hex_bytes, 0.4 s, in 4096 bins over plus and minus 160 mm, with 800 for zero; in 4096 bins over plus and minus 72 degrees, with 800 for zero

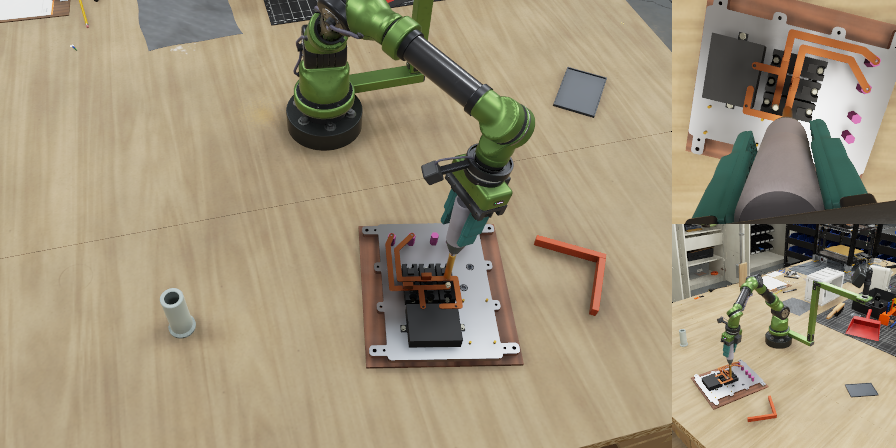R 202 834 630, -16 98 -8, -43 0 90, 40. Camera 1033, 0 79 61, 100 0 0

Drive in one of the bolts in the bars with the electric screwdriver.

7FE801829800800800AEB
